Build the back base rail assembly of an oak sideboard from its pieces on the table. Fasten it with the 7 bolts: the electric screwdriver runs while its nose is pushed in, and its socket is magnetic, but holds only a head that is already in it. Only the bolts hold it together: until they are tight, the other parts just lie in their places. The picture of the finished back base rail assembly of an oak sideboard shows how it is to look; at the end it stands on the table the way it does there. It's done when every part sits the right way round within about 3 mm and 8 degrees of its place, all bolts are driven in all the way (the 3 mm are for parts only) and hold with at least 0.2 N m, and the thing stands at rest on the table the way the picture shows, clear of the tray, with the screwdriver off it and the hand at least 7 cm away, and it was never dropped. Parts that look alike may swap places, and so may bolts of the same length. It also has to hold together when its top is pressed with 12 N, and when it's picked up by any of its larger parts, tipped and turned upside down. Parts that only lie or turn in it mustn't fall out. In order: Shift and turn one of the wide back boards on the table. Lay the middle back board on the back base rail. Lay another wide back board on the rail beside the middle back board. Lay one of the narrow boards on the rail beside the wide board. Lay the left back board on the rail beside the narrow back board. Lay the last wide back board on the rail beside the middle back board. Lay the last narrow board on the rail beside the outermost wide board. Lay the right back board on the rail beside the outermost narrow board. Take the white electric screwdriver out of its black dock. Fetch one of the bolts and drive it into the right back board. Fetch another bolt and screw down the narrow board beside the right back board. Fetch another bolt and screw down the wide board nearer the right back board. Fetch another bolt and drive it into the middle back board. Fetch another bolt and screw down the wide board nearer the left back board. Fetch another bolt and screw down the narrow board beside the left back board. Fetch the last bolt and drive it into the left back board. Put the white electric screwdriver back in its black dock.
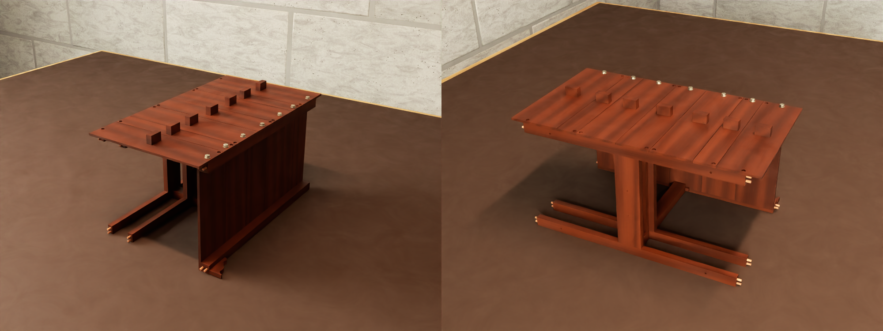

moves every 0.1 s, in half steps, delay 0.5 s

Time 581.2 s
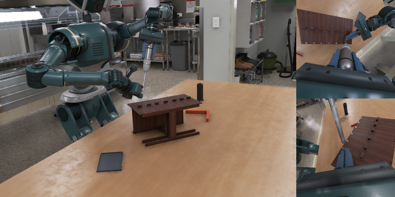C517 R489602589543556571585499448002e392560538 L498560604480592465406472481034e526512698

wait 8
L499498498
L497500495
L494502492
L494504492
L496504493
R500498500 L497504495
L496504498
L497504499
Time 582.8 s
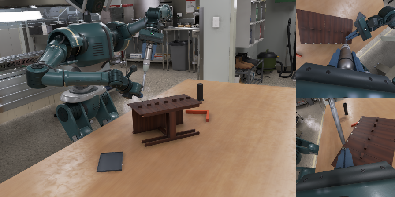C517 R489602589543556571585499448002e392560538 L498561603480592465406472481034e526512697

R500500500 L497504499498512497500
L499502498489546483500
L499502498481578472500
L500502500478592467500e507520496
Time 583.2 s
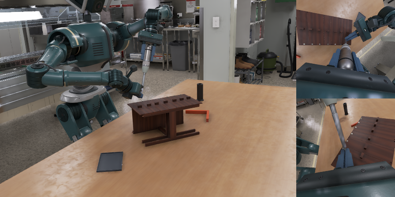C517 R489602589543556571585499448002e392560538 L497562602480592465406472481034e526512695

L500502500480594466500
L497502499479594464500
L499502498479594464500
L499500498478596467500
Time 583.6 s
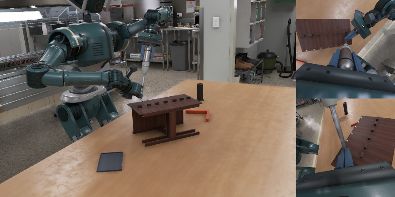C517 R489602589543556570585499448001e392560538 L496562602480591465402480504034e526514695

L499500498481584472500
L499500498489548483500
hold
hold
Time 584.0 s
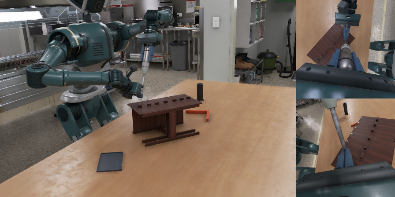C517 R489602589543556571585499448002e392560538 L496563603480592465427510568034e528518694

hold
hold
hold
hold
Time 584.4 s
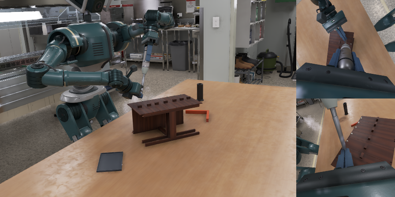C517 R489602589543556571585499448001e392560538 L496563603479592466470527591034e529522693

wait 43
R500502500500500500516
hold
hold
hold
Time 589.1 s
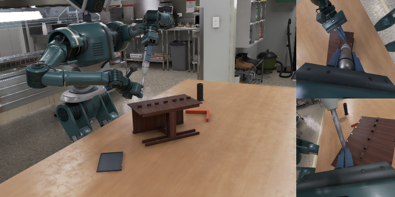C517 R489602589543556571585499448001e392560538 L496564603479592466470527591034e529523693

hold
R497494495
R490486485
R481470467
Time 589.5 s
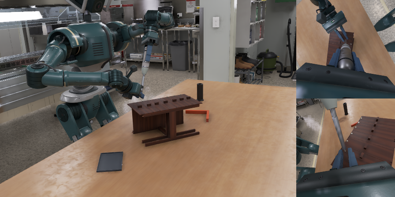C517 R489602589543556571585499448017e392560538 L496564603479592466470527591034e529523693

R471454452
R464450438 L494498499503500498500
R460454433 L485498495510500493500
R471474449 L466496484518500488500
R485498474 L447496475527500482500e448452417
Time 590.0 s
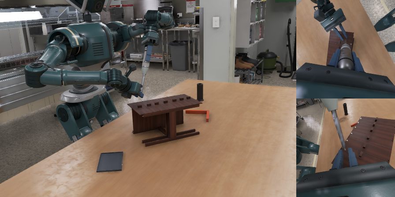C517 R488600586543556571585499448017e390559538 L496564603479592466470527591034e529523693

R493514490 L436500468532502479500
R499516498 L433506468533500478500
R501510502 L449514476527500482500
L473518489515500490500
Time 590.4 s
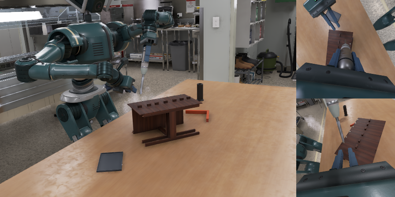C517 R481590573544556570585499448017e382554539 L494564602482594471470523593034e528521690

L493516497505500497500
L497512499
L497506499500500500500
hold
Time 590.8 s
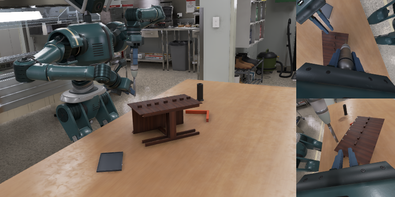C517 R479592571543556571585499448017e381554539 L480565595496600495473504596033e514513670

R500500500
hold
hold
hold
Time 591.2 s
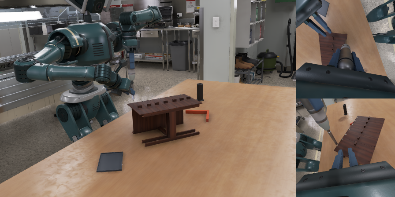C517 R480593571543556571585499448017e381554539 L478568594499600499473501596034e509513664

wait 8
L498498501
hold
hold
L500500500
L503502501
L504504499
L503504501
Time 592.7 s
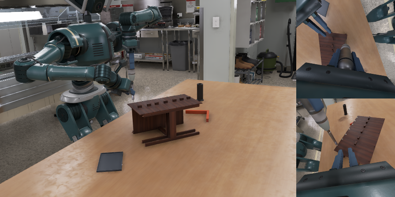C517 R479593571543556571585499448017e381554539 L478568595499600499473501596034e509513664

L500504500
L501504502
hold
L502502499
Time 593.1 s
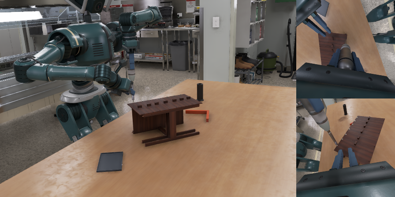C517 R479593571543556571585499448017e381554539 L478569595499600499473501596034e509513664

L502502499
L500502500
L500502500
L500500500
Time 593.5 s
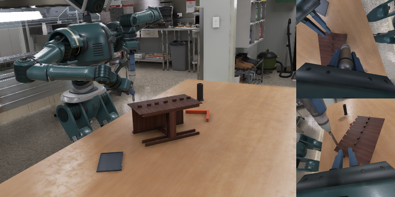C517 R479593571543556571585499448017e381554539 L479570595499600499473501596034e510514664

hold
hold
hold
hold
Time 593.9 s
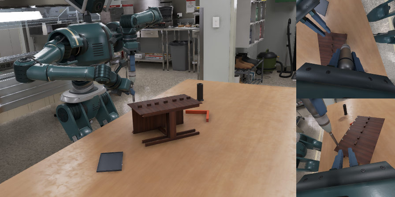C517 R479593571543556571585499448017e381554539 L479571595499600499473500596034e510514664

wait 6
R500500500500500500483
R508500497 L498504501
R518502495 L498510501
R539506494 L498512501
R560510494e560514494 L498514501
R568516505 L500514500
R565520519
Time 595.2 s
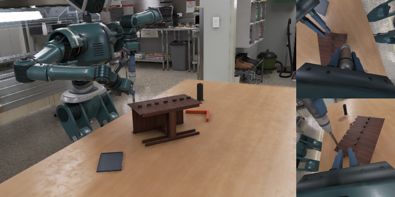C517 R479593571543556571585499448014e381554539 L479571595499600499473500596034e510514664

R539524541
R507526558
R479532566 L497510499
R464534562
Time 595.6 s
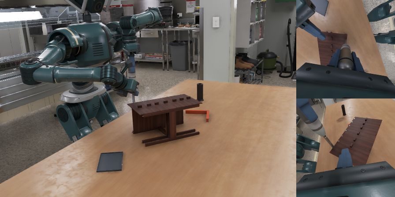C517 R487594570543556571586499448000e389557538 L479573595500600499473501596034e510515663

R468530543
R481524522
R494520509
R499516503
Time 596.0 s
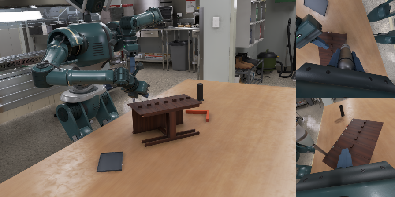C517 R496599579543556571586500448000e397560538 L479573595499600499473501596034e510515663

R500512500
R500510500 L500510500
R500510500
R502510499
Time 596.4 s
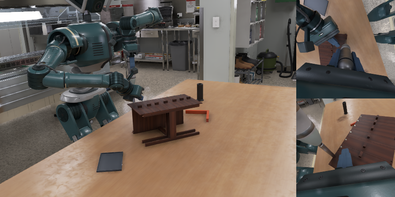C517 R490605588544556571585499448000e392562539 L479573595500600499473501596034e510515663

R502510499
R502508499
hold
hold
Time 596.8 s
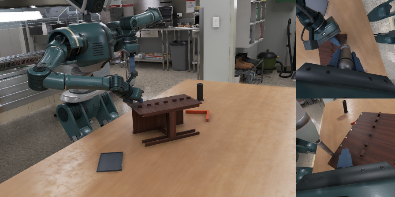C517 R489608589543556571585499448000e392563539 L479573595500600499473501596034e510515663

L499510498
hold
hold
L500510500
